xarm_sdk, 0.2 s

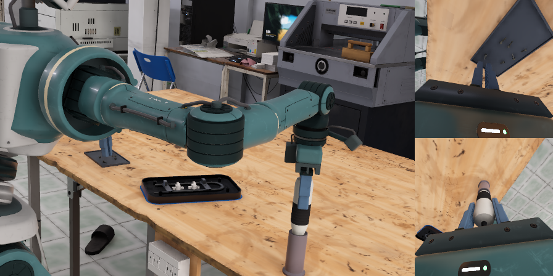R 376 -492 168, 1 0 -100, -77 -64 -1, 37. L 404 290 40, 5 -17 -98, 96 29 0, 7. Base. Camera -485 -1133 592, 65 71 -28, 75 -66 6
right.set_servo_cartesian([376.2, -491.9, 168.3, -179.5, -0.4, -50.3])
right.set_gripper_position(287)
left.set_servo_cartesian([404.1, 290.3, 39.9, 180.0, 10.0, 107.0])
left.set_gripper_position(57)
base.move(0.0, 0.0, 0.0)

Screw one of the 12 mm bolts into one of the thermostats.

right.set_servo_cartesian([375.9, -492.0, 168.2, -179.5, -0.4, -50.2])
right.set_gripper_position(1)
left.set_servo_cartesian([404.1, 290.4, 40.0, 180.0, 10.0, 107.0])
left.set_gripper_position(67)
base.move(0.0, -0.2, 0.0)
